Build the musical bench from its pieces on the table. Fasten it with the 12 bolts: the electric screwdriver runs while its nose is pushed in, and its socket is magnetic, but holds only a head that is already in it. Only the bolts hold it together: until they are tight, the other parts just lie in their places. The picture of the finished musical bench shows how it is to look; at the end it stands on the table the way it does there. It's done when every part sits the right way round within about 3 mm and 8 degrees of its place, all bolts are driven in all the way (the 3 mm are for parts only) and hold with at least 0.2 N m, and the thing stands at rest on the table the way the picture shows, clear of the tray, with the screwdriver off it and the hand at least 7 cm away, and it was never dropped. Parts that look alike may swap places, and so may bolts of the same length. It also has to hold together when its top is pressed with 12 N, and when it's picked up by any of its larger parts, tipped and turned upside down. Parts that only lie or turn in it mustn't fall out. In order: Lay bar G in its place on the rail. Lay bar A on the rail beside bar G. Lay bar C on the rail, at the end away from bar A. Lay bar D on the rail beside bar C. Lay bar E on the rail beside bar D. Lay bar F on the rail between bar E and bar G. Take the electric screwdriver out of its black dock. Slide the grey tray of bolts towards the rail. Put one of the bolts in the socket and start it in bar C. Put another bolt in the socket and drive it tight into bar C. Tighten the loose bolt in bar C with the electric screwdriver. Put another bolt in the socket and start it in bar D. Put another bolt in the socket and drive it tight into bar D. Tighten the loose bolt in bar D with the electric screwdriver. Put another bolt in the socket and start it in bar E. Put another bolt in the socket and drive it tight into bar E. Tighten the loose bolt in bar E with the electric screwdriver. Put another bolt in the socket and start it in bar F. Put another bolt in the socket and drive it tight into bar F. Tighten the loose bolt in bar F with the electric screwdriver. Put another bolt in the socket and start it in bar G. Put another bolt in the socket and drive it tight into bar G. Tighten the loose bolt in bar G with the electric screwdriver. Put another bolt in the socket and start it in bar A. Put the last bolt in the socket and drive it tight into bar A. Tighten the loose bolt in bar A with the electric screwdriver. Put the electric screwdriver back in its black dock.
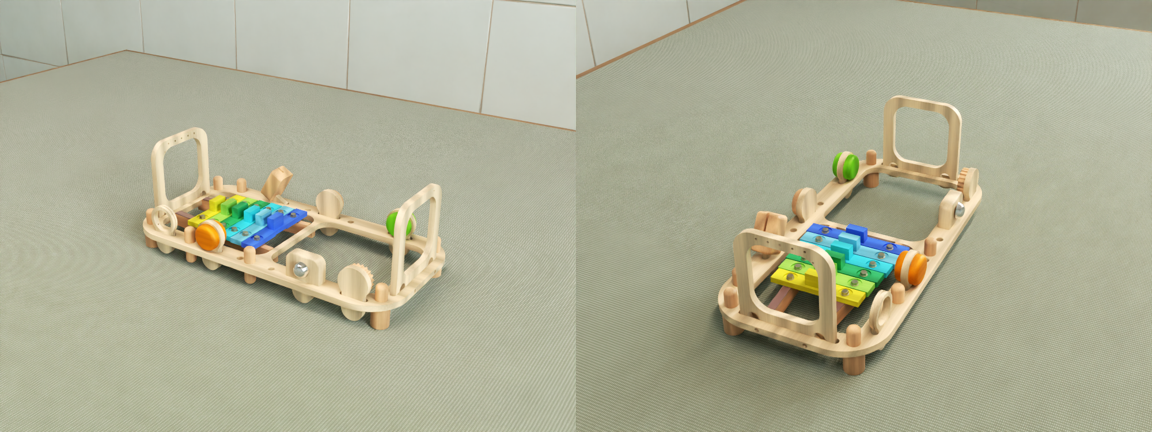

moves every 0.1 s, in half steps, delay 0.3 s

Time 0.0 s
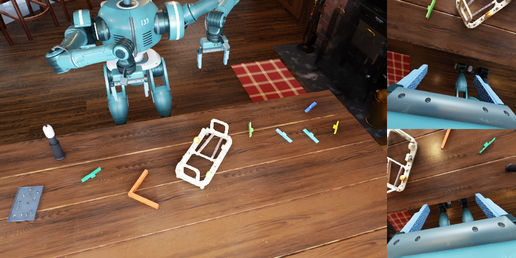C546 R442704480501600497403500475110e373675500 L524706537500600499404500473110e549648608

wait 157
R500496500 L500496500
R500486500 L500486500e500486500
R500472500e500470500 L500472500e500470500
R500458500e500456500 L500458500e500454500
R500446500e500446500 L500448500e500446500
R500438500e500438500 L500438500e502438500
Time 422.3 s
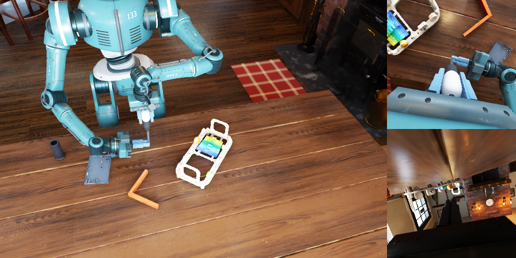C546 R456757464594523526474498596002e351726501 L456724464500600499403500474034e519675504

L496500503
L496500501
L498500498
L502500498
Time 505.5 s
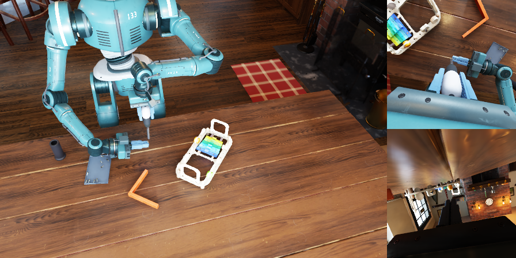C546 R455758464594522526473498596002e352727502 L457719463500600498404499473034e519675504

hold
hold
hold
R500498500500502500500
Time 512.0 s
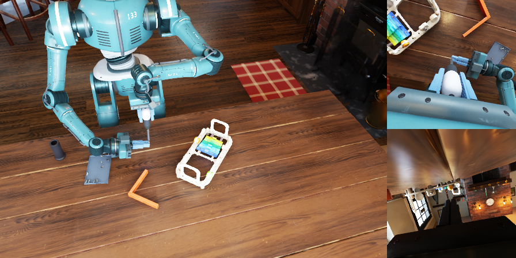C546 R456758464594522526474498597002e352727502 L456723464499600499404499473034e519677505

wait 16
L500500500
L500502498
hold
L500502500
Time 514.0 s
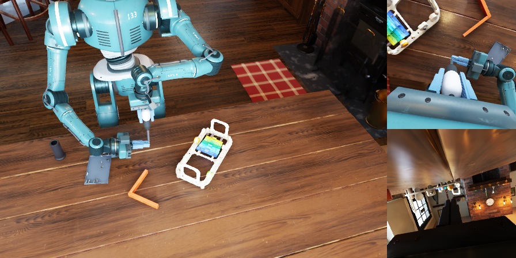C546 R456758464594522526474498597002e352727502 L456723464499600498404499473034e520677505

hold
L500502502
hold
L498502500
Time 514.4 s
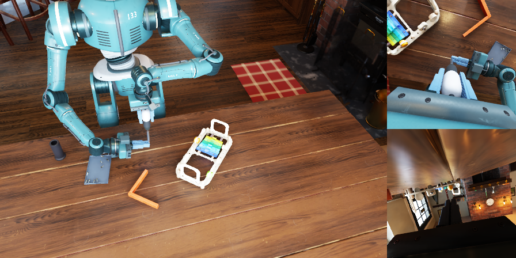C546 R456758464594522526474498597002e352727502 L456724464499600498404499473034e519678505

L498504500
L500498500
hold
hold
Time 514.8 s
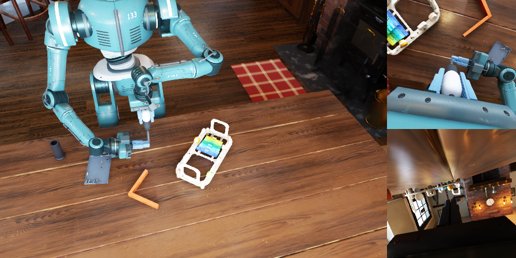C546 R456758464594523526474498597002e352727502 L456725464499600499404499473034e519678505

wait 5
L500500500
hold
hold
L500500502
hold
L498500502
L498502500
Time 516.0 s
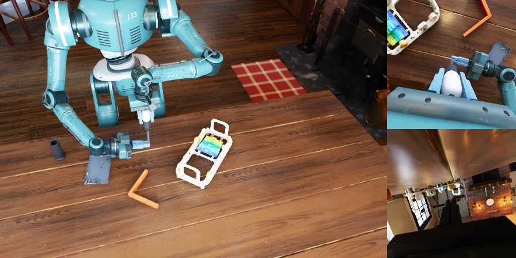C546 R456758464594522526474498597002e352727502 L456725464499600499404499473034e519678505

L498500498
hold
L502500498
hold
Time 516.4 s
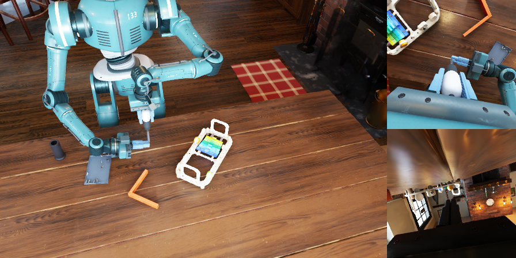C546 R456758464594523526474498597002e352727502 L456725464500600498404499473034e519678505

L500500500500500500500
hold
hold
hold
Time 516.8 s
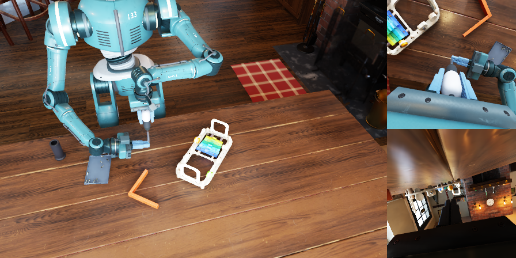C546 R456758464594523526474498597002e352727502 L456725464499600499404499473034e519678505

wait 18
L498500500500510500500
L500502500500526500500
L500502500500536500500
L500500500500538500500
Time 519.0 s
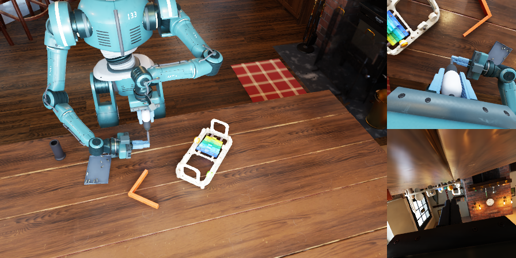C546 R456758464594523526474498597002e352727502 L456725464500600499403499474034e519678505

L500500500500538500500
L500500500500538500500
L500500502500538500500
L500500502500538500500
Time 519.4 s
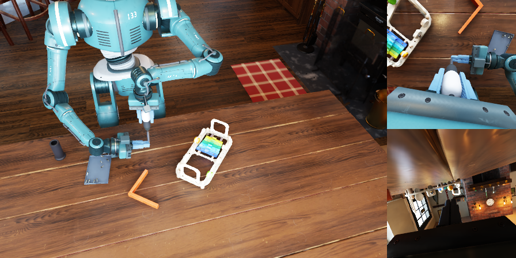C546 R456758464594523526474498597001e352727502 L456725464500600499400500499034e519677505

L500500502500538500500
L500500498502538500500
L500500498502538500500
L500500500500538500500
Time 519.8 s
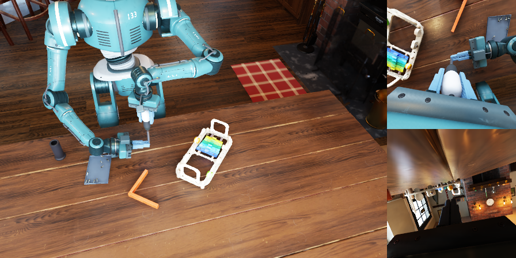C546 R456758464594523526474498597001e352727502 L456725464499600499404499527034e519677505

L500500500500536500500
L502500502500536500500
L500500500500538500500e502490498
L500498500500538500500
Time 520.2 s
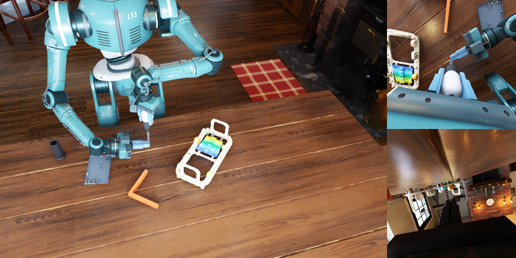C546 R456758464594522526474498597002e352727502 L455725464499600499415499552034e519676505

L498496500500538498500
L498498500500538498500
L500498500500528500500
L502498500500514500500
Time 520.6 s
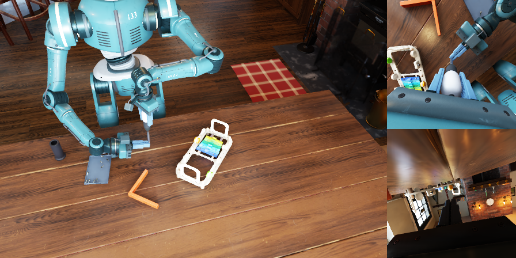C546 R456758464594522526474498597002e352728502 L455725464498600500432499573034e520675504

hold
hold
hold
hold
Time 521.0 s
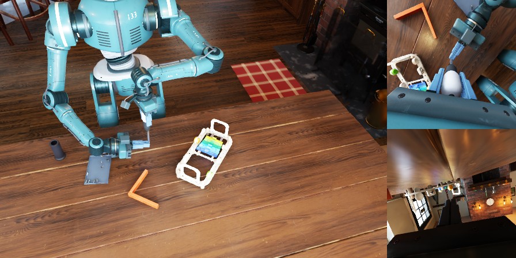C546 R456758464594522526474498597001e352728502 L455725464498600500446499584034e520674504

hold
hold
hold
hold
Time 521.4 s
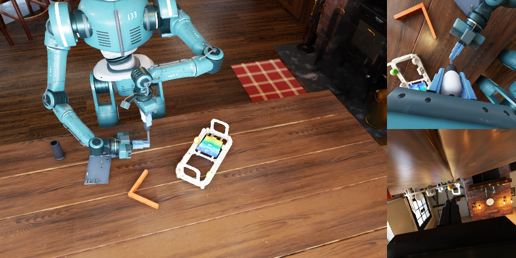C546 R456758464594522526474498597001e352728502 L455725464499600500445499584034e520674504

hold
L500498500
hold
hold
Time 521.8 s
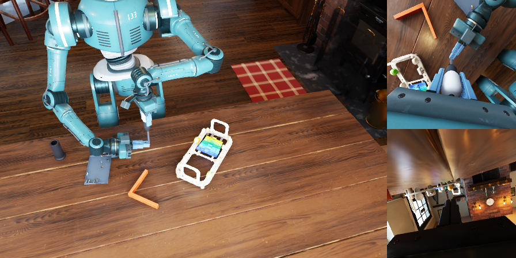C546 R456758464594522526474498597001e352728502 L455725464499600500445499584034e520674504

hold
hold
hold
hold
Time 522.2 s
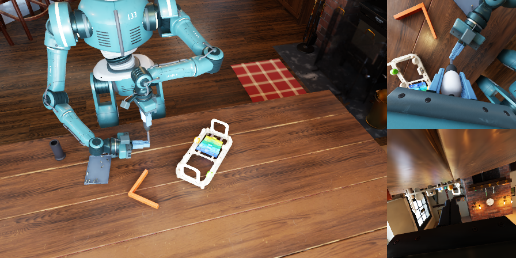C546 R456758464594522526474498597001e352728502 L455725464499600500445499584034e520674504

hold
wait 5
R500500500500500500514
R500500500500500500507
hold
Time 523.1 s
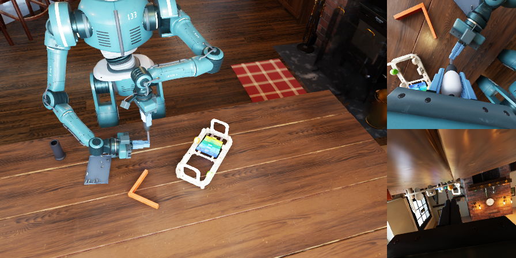C546 R456758464594522526474498597002e352728502 L455725464499600500445499584034e520674504

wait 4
R498500500
hold
R494502499
R489502498 L498496500
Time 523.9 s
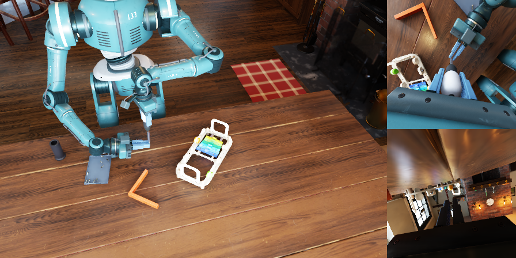C546 R456758464594522526474498597007e352728502 L455725464499600500445500584034e520674504

R479502496 L498490500
R470502493 L500482502
R460502491499496506500 L511478502
R455502490494488513500 L524476499
